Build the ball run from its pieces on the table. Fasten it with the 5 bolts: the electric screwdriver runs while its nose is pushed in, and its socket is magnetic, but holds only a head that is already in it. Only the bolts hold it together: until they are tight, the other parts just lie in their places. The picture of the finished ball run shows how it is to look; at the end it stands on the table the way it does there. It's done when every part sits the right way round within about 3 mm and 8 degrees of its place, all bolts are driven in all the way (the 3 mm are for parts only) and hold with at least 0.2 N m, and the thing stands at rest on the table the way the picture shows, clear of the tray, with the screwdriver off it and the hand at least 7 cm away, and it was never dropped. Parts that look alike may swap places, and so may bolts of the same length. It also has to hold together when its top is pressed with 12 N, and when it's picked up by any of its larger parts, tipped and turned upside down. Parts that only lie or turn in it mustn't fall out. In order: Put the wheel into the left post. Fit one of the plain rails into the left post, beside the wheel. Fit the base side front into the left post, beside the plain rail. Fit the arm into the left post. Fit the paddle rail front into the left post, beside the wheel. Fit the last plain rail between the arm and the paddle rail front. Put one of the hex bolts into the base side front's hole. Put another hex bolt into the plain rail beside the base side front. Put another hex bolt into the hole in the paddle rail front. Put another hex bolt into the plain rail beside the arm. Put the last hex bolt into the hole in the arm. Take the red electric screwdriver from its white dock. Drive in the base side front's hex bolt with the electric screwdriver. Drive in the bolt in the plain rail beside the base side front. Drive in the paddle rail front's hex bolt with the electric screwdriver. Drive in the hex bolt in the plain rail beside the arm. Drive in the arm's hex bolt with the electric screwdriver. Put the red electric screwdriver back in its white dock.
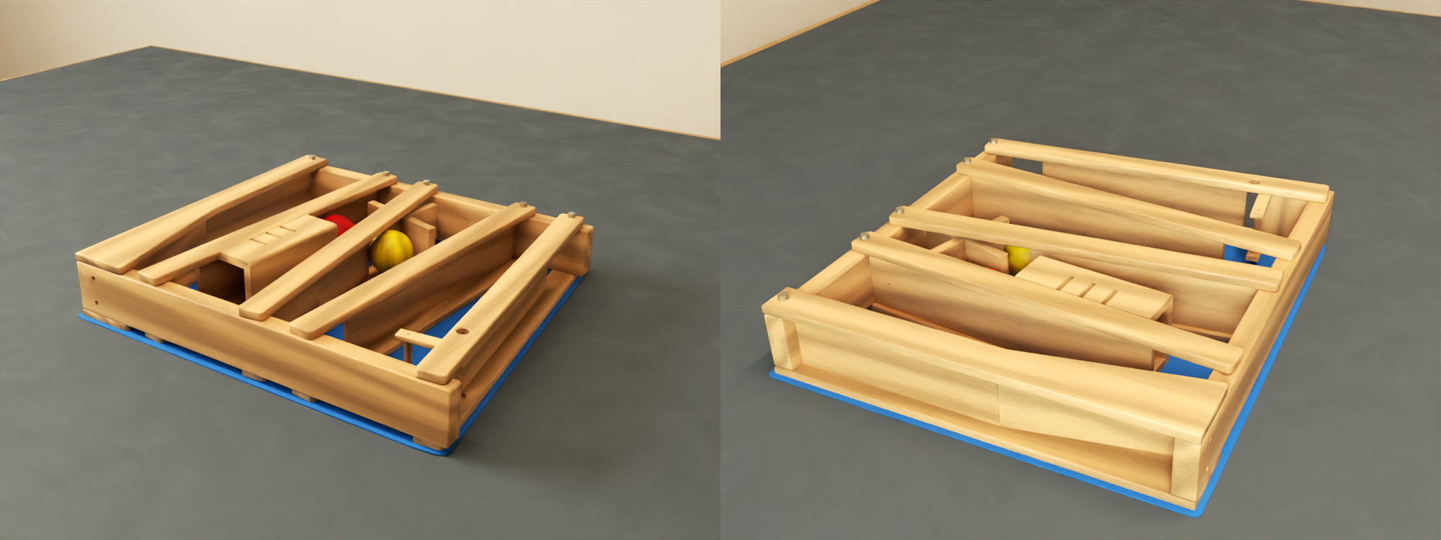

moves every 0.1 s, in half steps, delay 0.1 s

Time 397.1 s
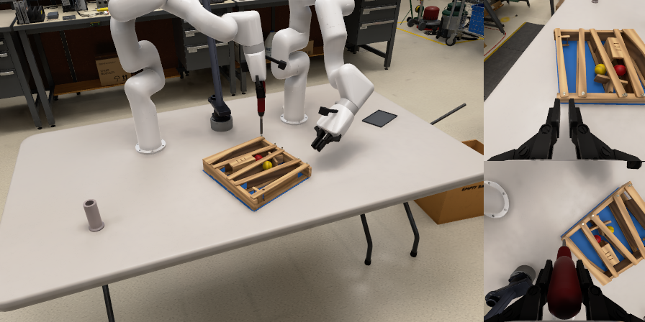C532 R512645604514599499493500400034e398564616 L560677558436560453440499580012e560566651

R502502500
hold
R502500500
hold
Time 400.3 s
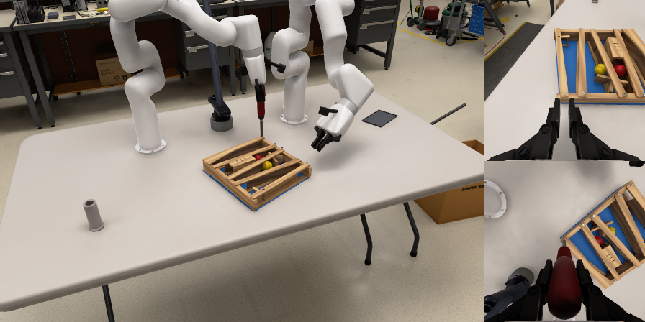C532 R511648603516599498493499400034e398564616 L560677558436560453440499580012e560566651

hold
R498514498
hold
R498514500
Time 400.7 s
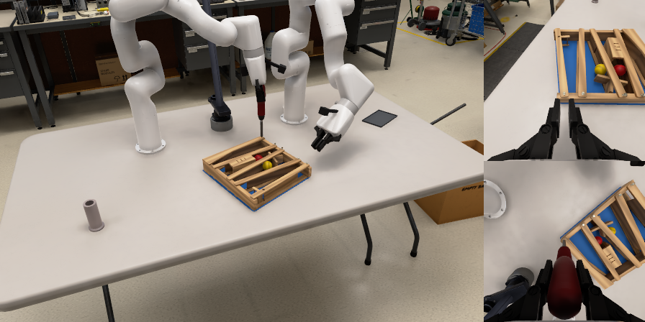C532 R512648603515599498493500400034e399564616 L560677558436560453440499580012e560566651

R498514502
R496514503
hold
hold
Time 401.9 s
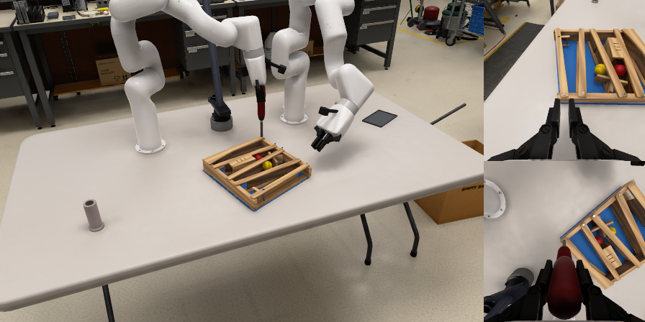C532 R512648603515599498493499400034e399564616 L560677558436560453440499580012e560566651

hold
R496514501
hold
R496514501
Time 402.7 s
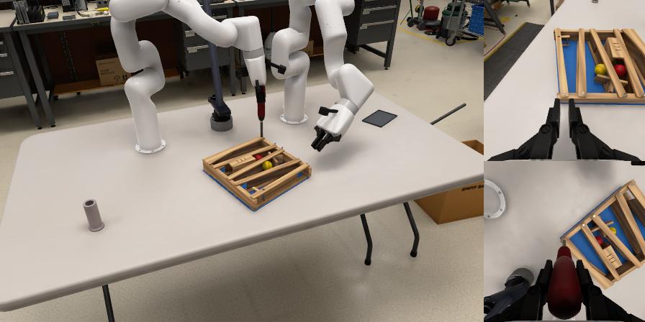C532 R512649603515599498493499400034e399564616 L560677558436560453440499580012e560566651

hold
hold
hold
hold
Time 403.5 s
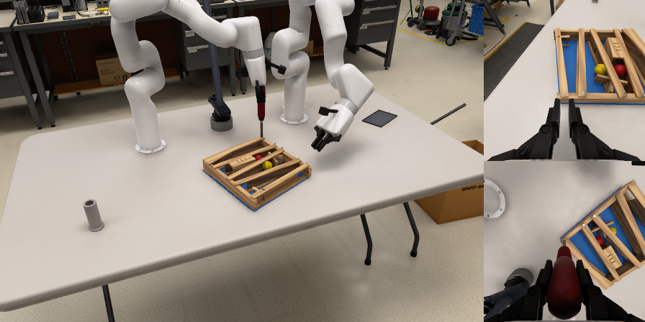C532 R512649603515599498494499400034e399564616 L560677558436560453440499580012e560566651

hold
hold
hold
hold
hold
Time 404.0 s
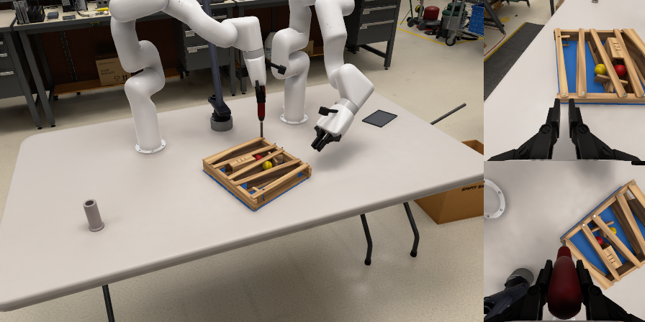C532 R512649603515599498493499400034e399564616 L560677558436560453440499580012e560566651

hold
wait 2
R498508498
R498502498
R500496498
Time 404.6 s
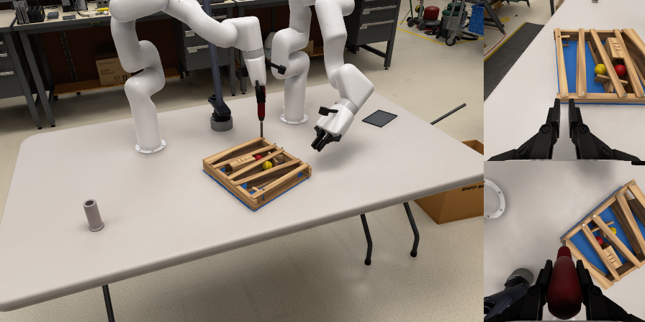C532 R512649603515599498493499400034e399564616 L560677558436560453440499580012e560566651

R502494500
R504490499
R502486500
R502484500
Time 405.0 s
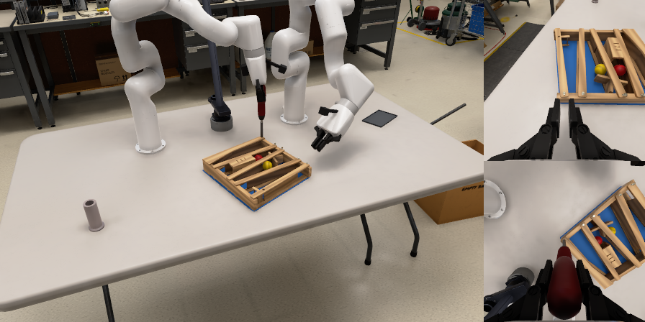C532 R512648603514599498493499400034e400564616 L560677558436560453440499580012e560566651

hold
R500496500
R500498500
hold
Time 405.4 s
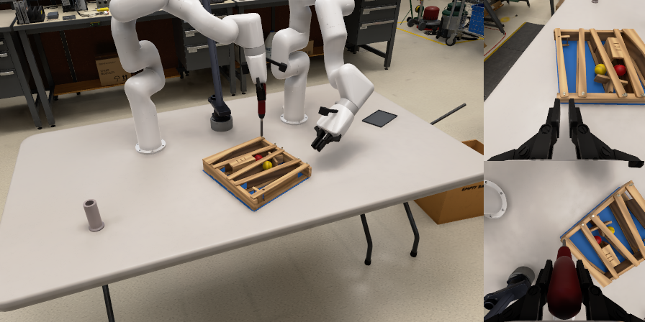C532 R512646603514599498493499400034e400564616 L560677558436560453440499580012e560566651

hold
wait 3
R500494500
R498484502
R500476500
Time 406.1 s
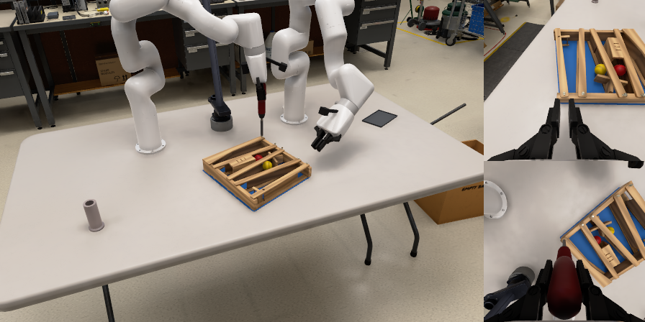C532 R512646603514599498493499400034e400564616 L560677558436560453440499580012e560566651

R506480491500502500500
R512490477500504500500
R524490465500508500500
R535484457500510500500
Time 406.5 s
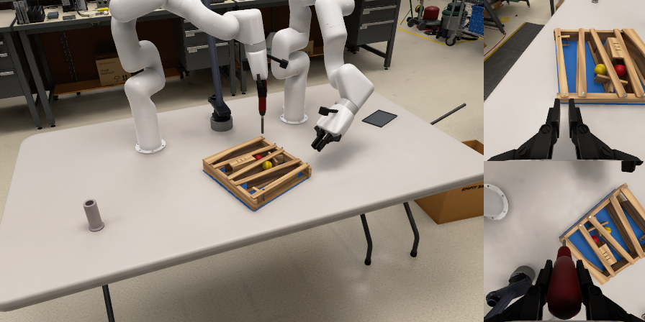C532 R513643601514599498491499400034e400564615 L560677558436560453440499580012e560566651

R541482448500510500500
R541484446500510500500
R532486455500510498500
R521490472
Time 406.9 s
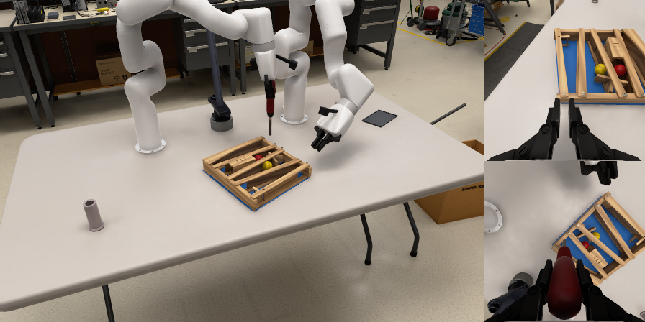C532 R521639591514599497484499401034e408565610 L560677558436560453440499580012e560566652

R509494484
R503498493500502500500
hold
hold
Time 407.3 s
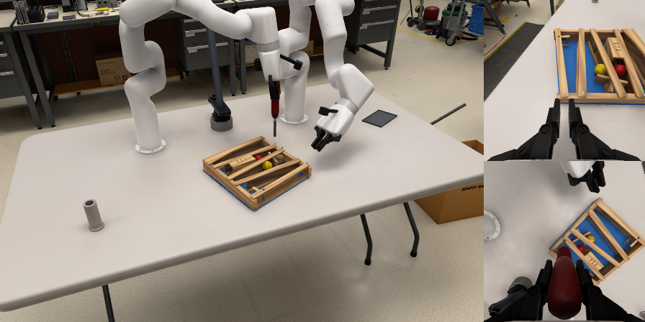C532 R524638587514599497481499402034e411566608 L560677558436560453440499580012e560566652

R500498500
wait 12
R500504500
R502510502
R502518502
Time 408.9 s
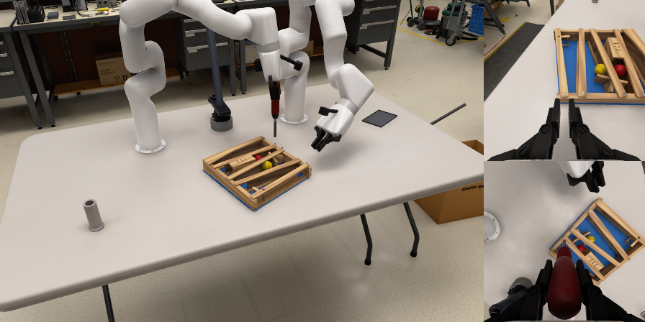C532 R524639587514599497481499402034e411566608 L560677558436560453440499580012e560566651

R500522502
R500520500
R500516500
R500512498
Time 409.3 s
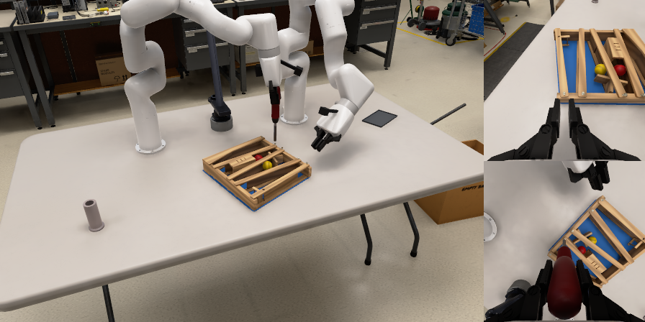C532 R524644587514599497481499402034e412566608 L560677558436560453440499580012e560566651

R500508498
R500502498
R502500498
R502502500
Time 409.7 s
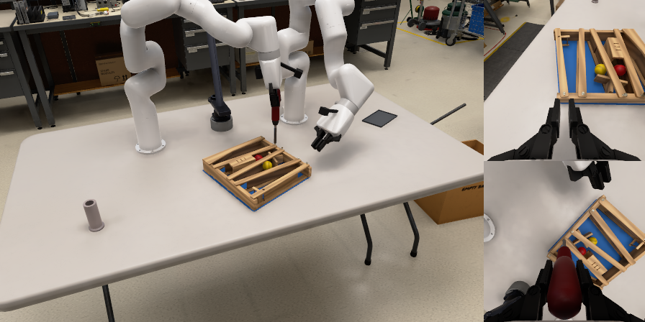C532 R524646587514599497481500402034e412566608 L560677558436560453440499580012e560566651

hold
R500500502
R498500502
R496500501
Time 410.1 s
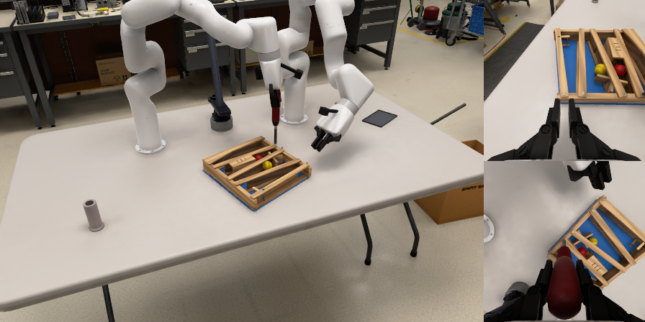C532 R525646587514599497481500402034e413566607 L560677558436560453440499580012e560566651

R496500499
hold
R500500498
R500500500
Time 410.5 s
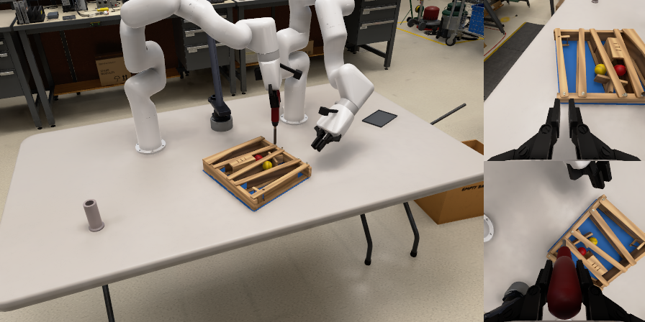C532 R524647587515599497481500402034e412566608 L560677558436560453440499580012e560566651

R500502500
hold
R498502500
hold
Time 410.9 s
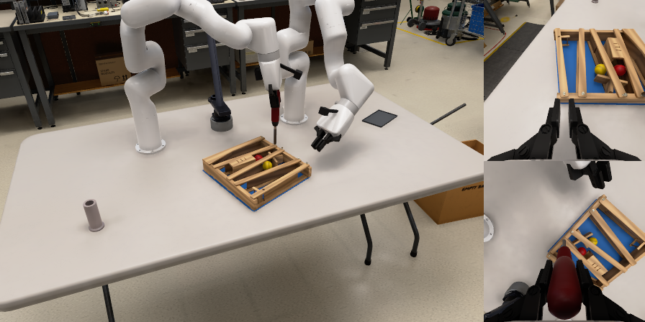C532 R524647587514599497481500402034e412566608 L560677558436560453440499580012e560566651

hold
R500502500500500502500
R498504500
R498508500
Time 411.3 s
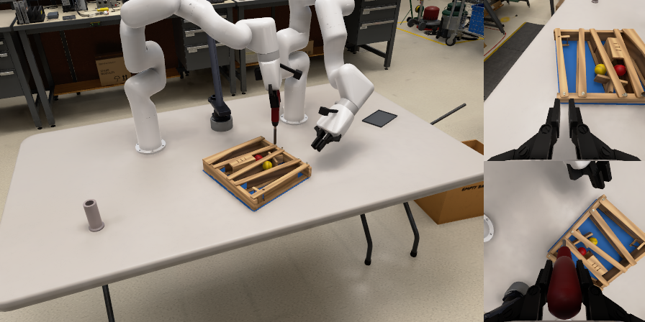C532 R524647587514599497481500402034e412566608 L560677558436560453440499580012e560566651

R496510501
R496510501
R496512501
R496512503
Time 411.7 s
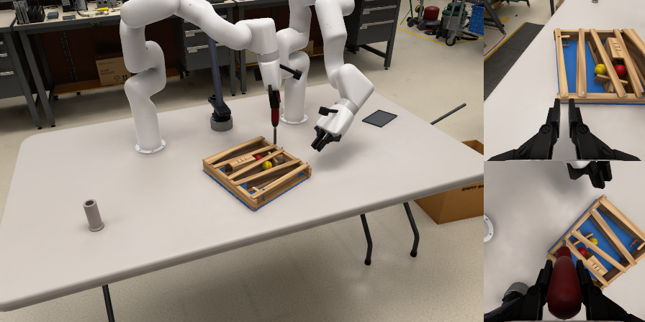C532 R524647587515599497481499402034e412566608 L560677558436560453440499580012e560566651

R496512503
R494514503
R494514503
R492514503
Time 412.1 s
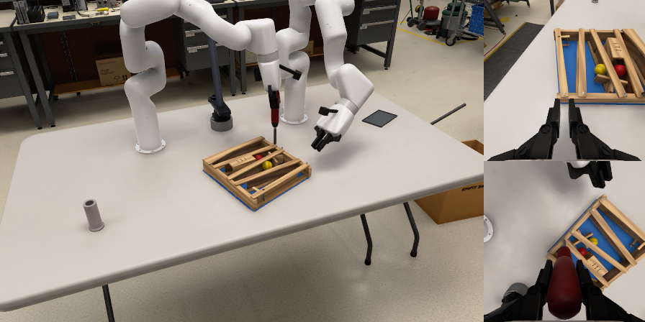C532 R524648587515599496481499402034e412566608 L560677558436560453440499580012e560566651

R494514501
R494514499
R496516499
R495516497
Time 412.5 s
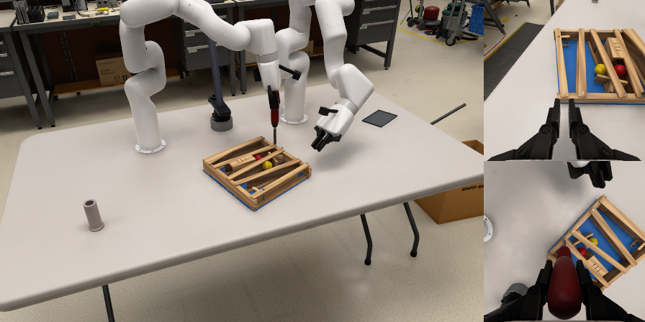C532 R523648587516599496481499402034e411566608 L560677558436560453440499580012e560566651

hold
R496516499
R498516500
R498516500
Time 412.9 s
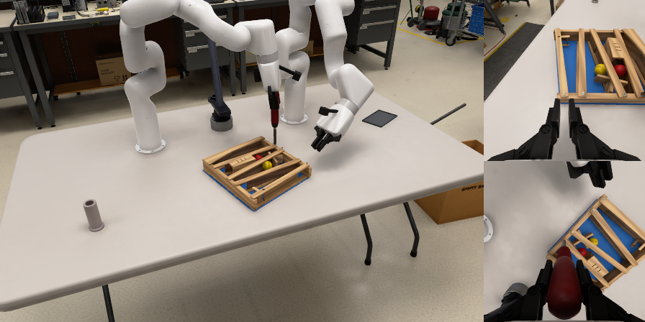C532 R524648586515599497481500402034e411566608 L560677558436560453440499580012e560566651

R498516502
R496516503
hold
R494516501
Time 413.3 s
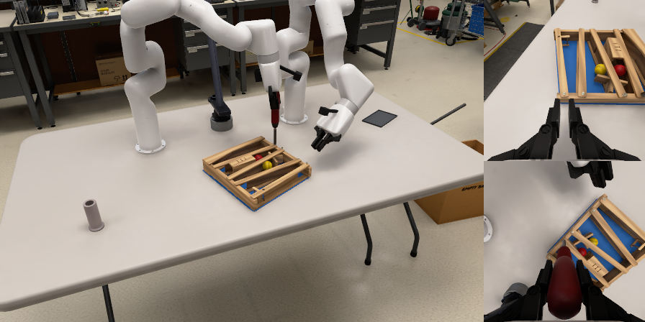C532 R524648587515599496481499402034e412566608 L560677558436560453440499580012e560566651

R494516501
hold
hold
hold
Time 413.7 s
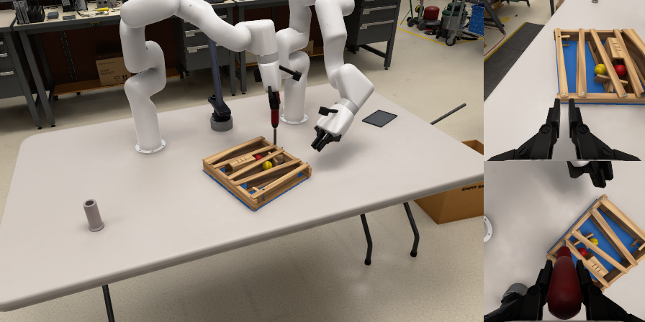C532 R524648587515599496481499402034e412566608 L560677558436560453440499580012e560566651

hold
R494516501
hold
hold
